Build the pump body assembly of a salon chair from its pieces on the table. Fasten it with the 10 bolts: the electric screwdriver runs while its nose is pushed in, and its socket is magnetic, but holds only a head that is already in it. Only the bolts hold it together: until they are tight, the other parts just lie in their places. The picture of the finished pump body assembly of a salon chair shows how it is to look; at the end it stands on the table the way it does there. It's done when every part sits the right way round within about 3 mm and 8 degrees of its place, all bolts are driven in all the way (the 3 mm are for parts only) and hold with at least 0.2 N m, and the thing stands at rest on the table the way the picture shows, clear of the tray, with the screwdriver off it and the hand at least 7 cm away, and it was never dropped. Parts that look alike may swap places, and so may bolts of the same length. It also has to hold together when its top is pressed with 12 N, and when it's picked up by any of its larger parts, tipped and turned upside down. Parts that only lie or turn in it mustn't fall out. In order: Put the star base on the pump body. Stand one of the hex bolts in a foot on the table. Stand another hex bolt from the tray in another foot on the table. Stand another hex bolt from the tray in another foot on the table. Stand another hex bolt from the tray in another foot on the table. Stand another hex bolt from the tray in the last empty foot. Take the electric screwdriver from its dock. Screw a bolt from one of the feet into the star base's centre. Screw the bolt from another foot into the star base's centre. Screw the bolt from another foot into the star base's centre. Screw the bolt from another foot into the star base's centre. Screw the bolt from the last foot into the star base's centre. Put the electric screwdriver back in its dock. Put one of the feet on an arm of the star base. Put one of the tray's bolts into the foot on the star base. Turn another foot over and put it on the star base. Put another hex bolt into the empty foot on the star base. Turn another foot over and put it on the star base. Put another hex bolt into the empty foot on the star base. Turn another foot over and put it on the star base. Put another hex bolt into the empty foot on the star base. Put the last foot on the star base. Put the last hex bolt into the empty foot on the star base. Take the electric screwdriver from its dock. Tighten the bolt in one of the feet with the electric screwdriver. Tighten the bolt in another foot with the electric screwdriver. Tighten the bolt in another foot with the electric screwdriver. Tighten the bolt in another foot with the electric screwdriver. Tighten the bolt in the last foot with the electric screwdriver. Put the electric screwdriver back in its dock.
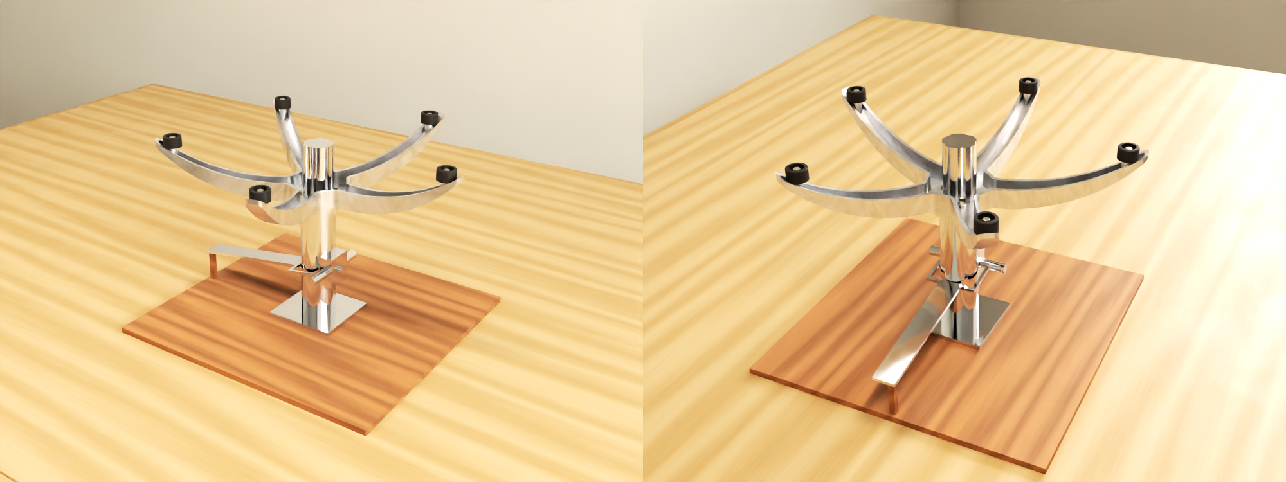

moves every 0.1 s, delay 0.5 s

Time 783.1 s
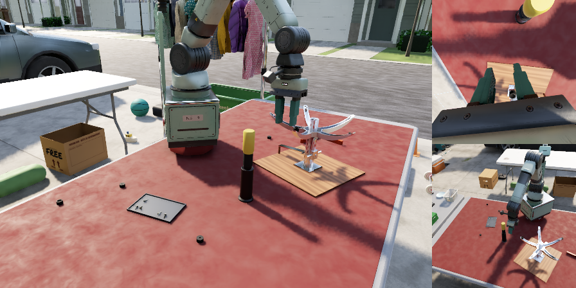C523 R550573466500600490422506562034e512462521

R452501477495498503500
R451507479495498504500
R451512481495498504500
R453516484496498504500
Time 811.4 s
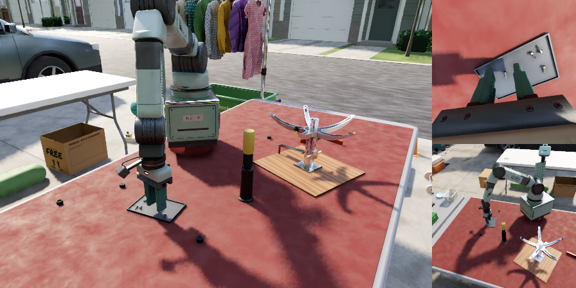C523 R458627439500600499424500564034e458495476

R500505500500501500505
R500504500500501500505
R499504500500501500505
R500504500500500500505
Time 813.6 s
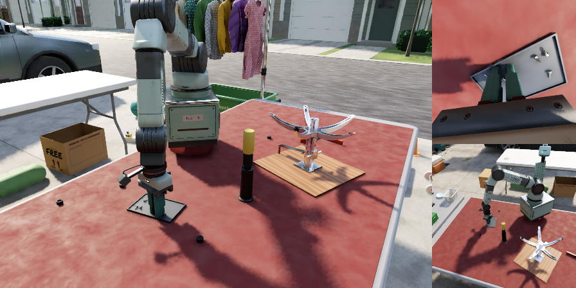C523 R458633439500600500425500566012e459500473

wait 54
R500496500
R501492500
R503485500499500501500
R506479500499501502500
R511471498498501504500
R518466497497502505500
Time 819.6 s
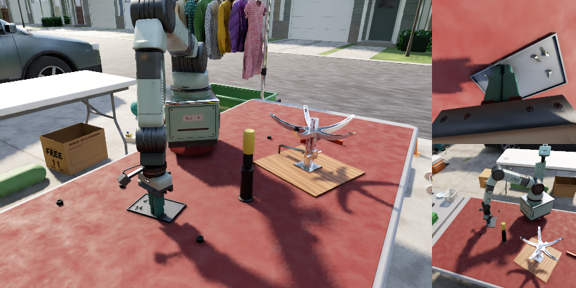C523 R458633439500600500425500566006e459500473

R525462495495502507500
R531461494494503509500
R534463495494503510500
R538464495493503511500
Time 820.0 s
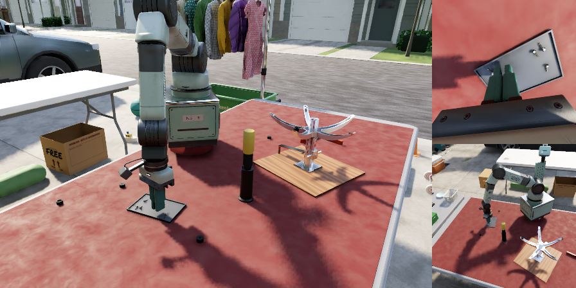C523 R460627439499600499425500566006e461495475

R539466497492503511500
R542467499492504512500
R541470500492504512500
R543472501492504513500
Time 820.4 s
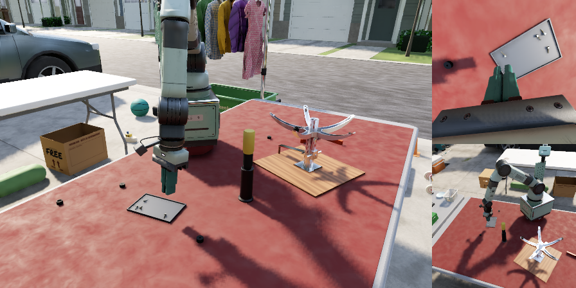C523 R469612437489599492427498569006e478483482

R545474504491504513500
R545476507491504513500e554509539
R546477509491504513500
R543480511492504513500
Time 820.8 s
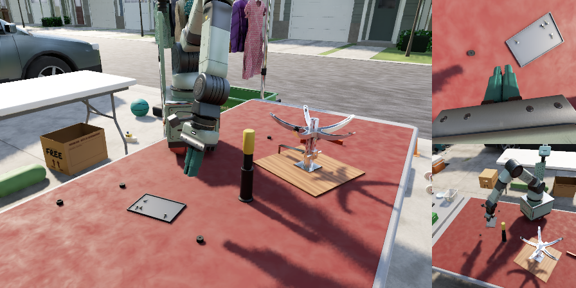C523 R485598436474595482432495573006e503476494

R544481513491504514500
R546482515491504514500
R545484517491504514500
R543485520491504514500e532526531
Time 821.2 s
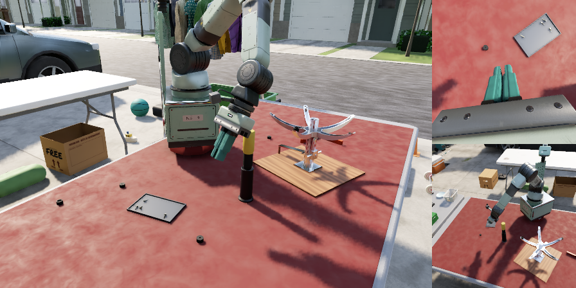C523 R503586438456586473437493577006e526477510

R543486524491504514500
R542488526491504514500
R541490529491505514500
R541492531491505514500
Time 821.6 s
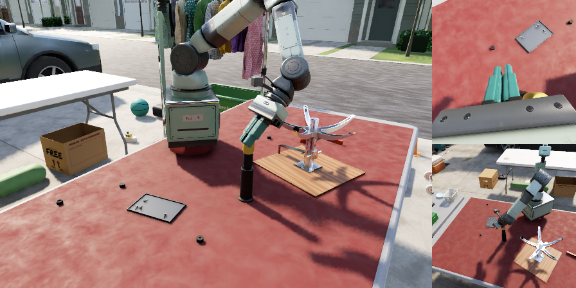C523 R522578444440572465443492582006e542483525

R541493533490504514500
R537494532491504513500
R534497532492504513500
R528501529493504511500
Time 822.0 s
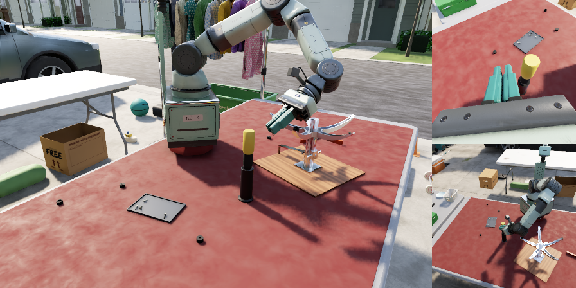C523 R540572453425554460450493586006e554494537

R521507523494503509500
R514512516496502506500
R507515509
R503515503500501501500
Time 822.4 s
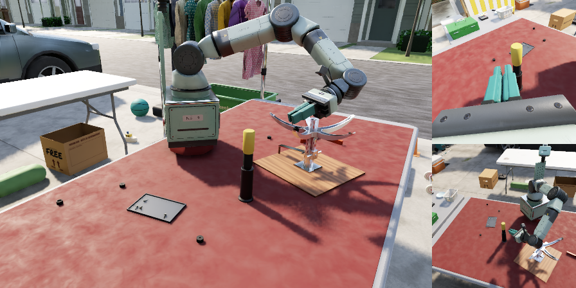C523 R556568467415532459456497590006e562508545

R501512501
R500508500
R500504500
hold
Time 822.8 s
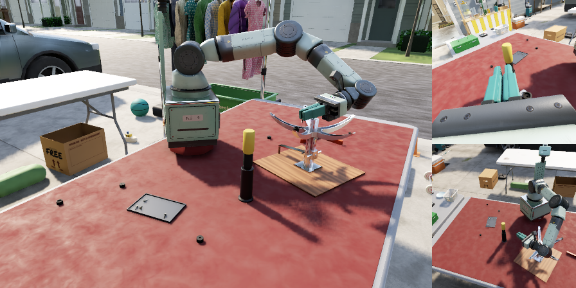C523 R566570477410517461460500592006e565521548

hold
hold
hold
hold
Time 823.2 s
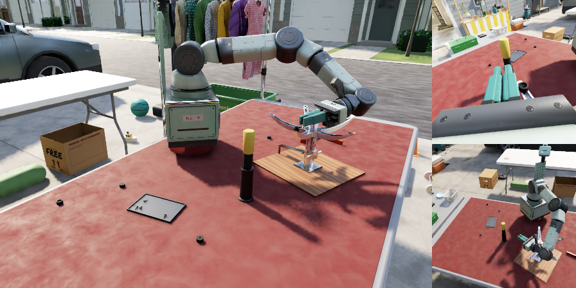C523 R567575478409516461461500592006e566526547

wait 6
R500500502
R499500503
R498500505
R498500505
R499500506
R498500506
R498500506e500500508
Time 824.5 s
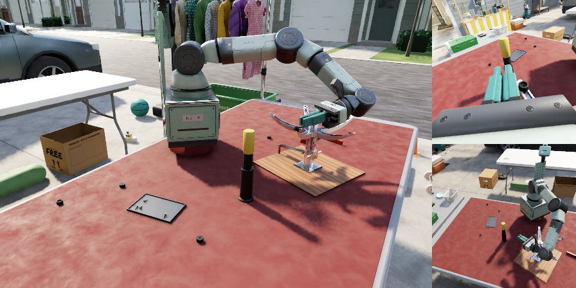C523 R567576478409517461461500592006e566526547

R498500505
R498500506
R498500506
R498500506
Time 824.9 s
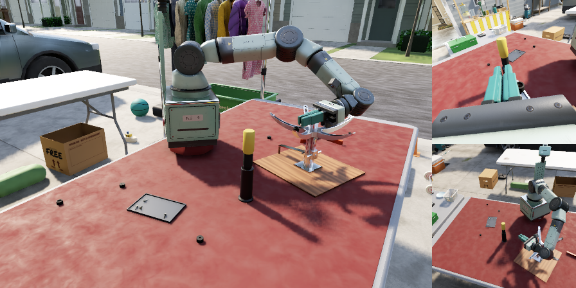C523 R566576480409517461461500592006e566525549

R498501504
R499501504
R499501503
R500502502
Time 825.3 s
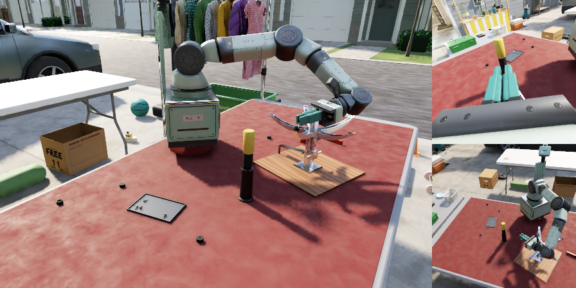C523 R565576483409517461461500592006e566524552

R500503501
R500503501
R499503500
R500503500
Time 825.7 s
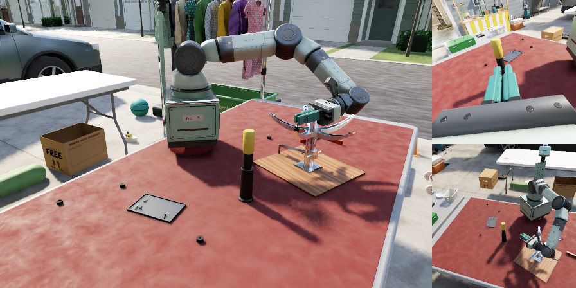C523 R564576485409517461461499592006e566523554

R500503500
R500503501
R500503501
R500503501
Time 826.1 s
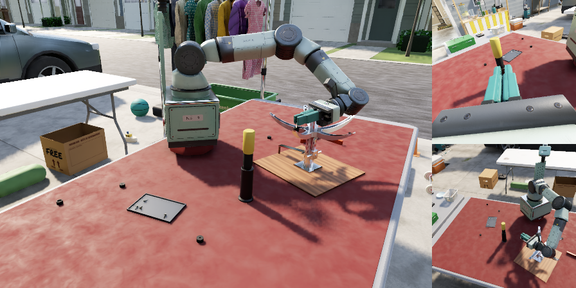C523 R564577485409517461461499592006e566524554

R500502500
R500501499
hold
hold
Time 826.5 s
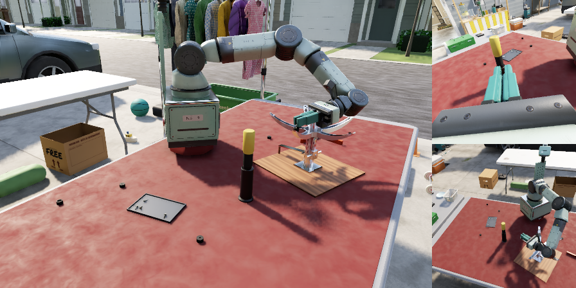C523 R564578485409517461461500592006e566524554

hold
hold
hold
R500500500500500500515
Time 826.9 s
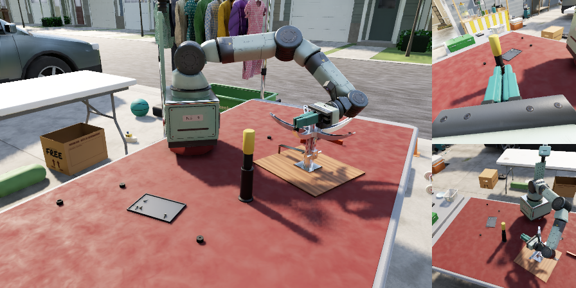C523 R564579485409517461461499592006e566525554

R500500500500500500508
hold
hold
hold
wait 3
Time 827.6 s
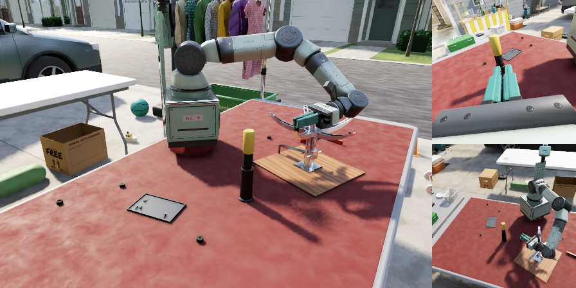C523 R564579485409517461461499592013e566525554

hold
hold
hold
hold
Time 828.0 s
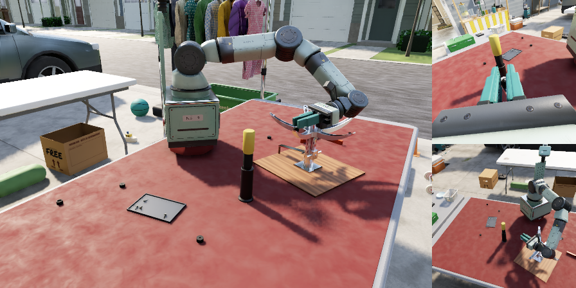C523 R564579485409517461461499592014e566525554

hold
hold
hold
hold
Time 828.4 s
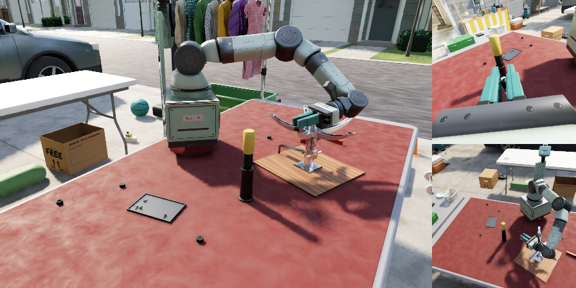C523 R564579485409517461461499592014e566525554

hold
hold
hold
hold
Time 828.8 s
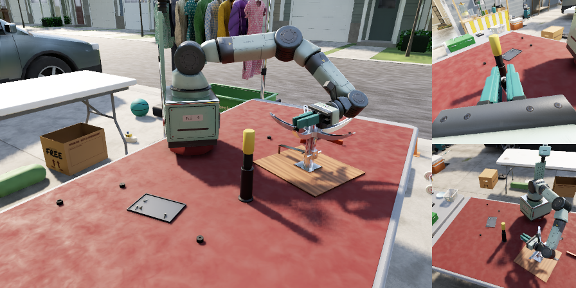C523 R564579485409517461461499592014e566525554

hold
hold
hold
hold
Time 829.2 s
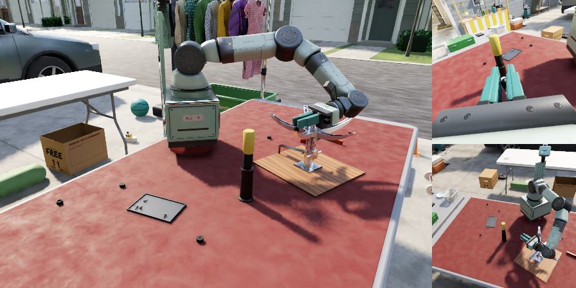C523 R564579485409517461461499592014e566525554

hold
hold
hold
hold
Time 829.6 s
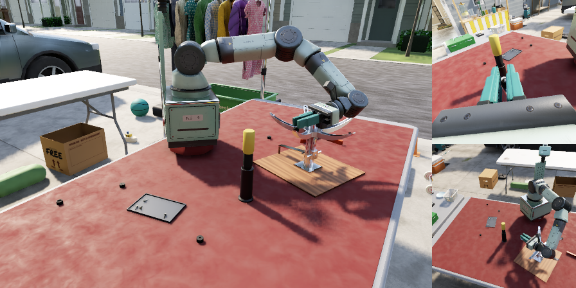C523 R564579485409517461461499592014e566525554

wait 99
R500498500
R500493500
R501490503500499500500
R503488507500497500522
R507490515501494500500
R511492524501492499500
R515496534502489499500
R518497541502486499500
